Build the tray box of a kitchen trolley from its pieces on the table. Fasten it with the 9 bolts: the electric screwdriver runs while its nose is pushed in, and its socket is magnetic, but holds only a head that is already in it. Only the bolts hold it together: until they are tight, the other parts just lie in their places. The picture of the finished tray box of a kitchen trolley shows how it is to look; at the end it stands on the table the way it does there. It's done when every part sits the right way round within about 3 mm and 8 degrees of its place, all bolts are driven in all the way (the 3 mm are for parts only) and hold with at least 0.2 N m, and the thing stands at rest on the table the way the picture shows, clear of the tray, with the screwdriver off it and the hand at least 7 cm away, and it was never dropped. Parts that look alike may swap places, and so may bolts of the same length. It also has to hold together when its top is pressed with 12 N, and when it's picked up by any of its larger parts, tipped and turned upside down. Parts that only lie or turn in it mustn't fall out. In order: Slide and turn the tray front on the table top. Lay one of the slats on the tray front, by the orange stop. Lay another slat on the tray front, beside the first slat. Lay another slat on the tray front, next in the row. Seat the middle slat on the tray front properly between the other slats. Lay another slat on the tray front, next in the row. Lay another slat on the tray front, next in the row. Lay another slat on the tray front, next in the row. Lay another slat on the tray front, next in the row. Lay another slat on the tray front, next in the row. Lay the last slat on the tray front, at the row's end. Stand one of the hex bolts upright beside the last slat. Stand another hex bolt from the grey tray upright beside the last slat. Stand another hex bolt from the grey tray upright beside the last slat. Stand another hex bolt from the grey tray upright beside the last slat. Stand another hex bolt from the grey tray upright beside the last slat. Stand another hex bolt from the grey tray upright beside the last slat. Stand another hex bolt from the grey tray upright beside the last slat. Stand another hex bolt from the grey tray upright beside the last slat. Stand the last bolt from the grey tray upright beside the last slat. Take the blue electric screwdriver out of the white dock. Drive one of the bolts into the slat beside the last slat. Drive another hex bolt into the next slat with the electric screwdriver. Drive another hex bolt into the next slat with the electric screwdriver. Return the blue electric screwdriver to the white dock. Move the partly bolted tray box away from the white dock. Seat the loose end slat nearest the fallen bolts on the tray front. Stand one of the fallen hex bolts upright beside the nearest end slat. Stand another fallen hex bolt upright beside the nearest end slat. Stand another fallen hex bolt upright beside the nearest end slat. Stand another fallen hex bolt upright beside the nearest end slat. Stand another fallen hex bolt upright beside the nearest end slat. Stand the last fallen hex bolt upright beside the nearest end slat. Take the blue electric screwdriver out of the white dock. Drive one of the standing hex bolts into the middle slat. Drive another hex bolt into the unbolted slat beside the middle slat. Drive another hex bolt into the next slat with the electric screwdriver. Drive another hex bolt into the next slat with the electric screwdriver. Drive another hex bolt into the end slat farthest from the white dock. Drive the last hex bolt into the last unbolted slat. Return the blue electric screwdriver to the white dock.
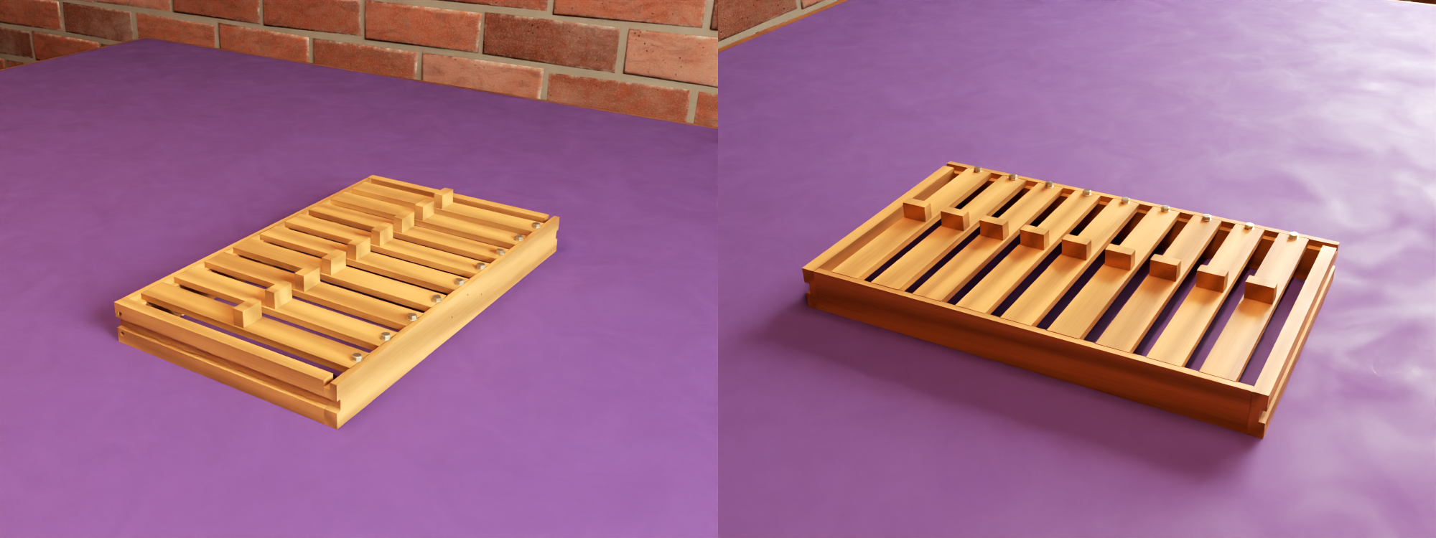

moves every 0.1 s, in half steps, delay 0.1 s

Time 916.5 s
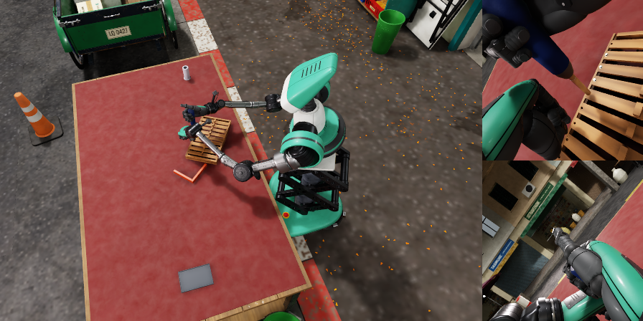C555 R425839546466491406407491535000t567594580i522545580m505538576r488534566l472542573e544868602 L424880545500600500565500424000t521456581i517452625m507457574r490460566l478461559e501849473

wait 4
R500500500
hold
R501500502
hold
hold
hold
